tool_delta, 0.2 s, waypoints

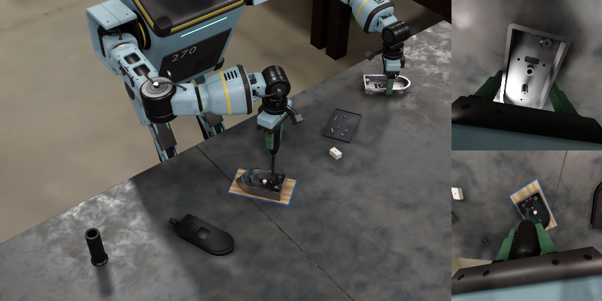R 89 1221 1321, 0 100 0, -56 0 -83, 35. L 523 1388 1785, 0 100 -1, 7 1 100, 82. Base. Camera 2164, -3 69 72, 100 4 0

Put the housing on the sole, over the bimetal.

R500500505500501500465 L500499494501500500490
